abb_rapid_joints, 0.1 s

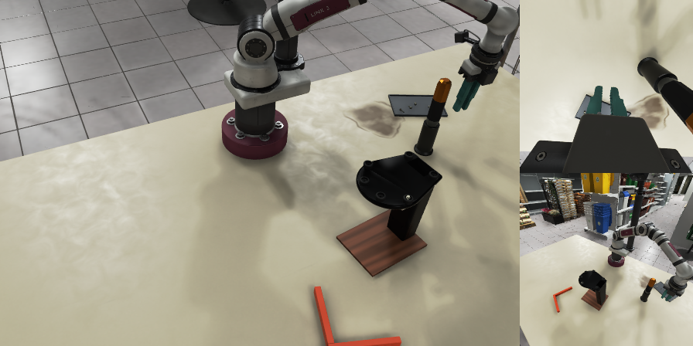R joints -64 55 60 -17 81 41, 204 476 105, -11 0 -99, -4 -100 1, 12. Camera 937 -445 871, -65 32 -69, 42 91 2
MoveAbsJ [-64.0,55.1,60.0,-17.0,80.6,41.0], vmax, fine, tool0;
g_MoveTo 12.2;

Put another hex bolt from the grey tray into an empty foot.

MoveAbsJ [-69.7,56.9,61.3,-17.6,75.7,34.8], vmax, fine, tool0;
